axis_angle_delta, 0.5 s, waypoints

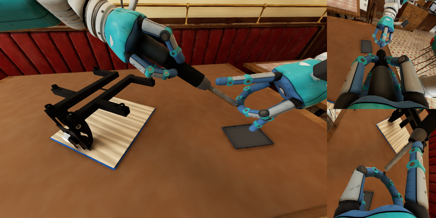R 373 -108 960, 0 71 -71, 100 0 0, 0, tips 0 -4 111, 83 0 119, 0 6 111, -83 0 119. L 372 41 1045, -2 -90 -44, -44 -39 81, 22, tips 0 17 122, 17 0 123, 0 -18 122, -18 0 123. Base. Head 12 42. Camera 158 18 1123, 73 16 -67, 21 -98 0

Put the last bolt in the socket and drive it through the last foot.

right position: 0.0 0.0 0.0; thumb: 0.0 0.8 -0.6; index: 0.2 0.0 -0.2; middle: 0.0 -1.3 -1.0; ring: -0.2 0.0 -0.1
left position: 0.2 -0.2 -0.1; rotation: -0.90 0.26 0.35 0.1; gripper: 0.7; thumb: 0.1 -2.6 -1.8; index: -4.2 -0.6 -3.6; middle: 0.3 4.0 -3.3; ring: 3.9 -0.7 -3.3
base: 0.0 0.0 0.0
head: 0.1 -0.1
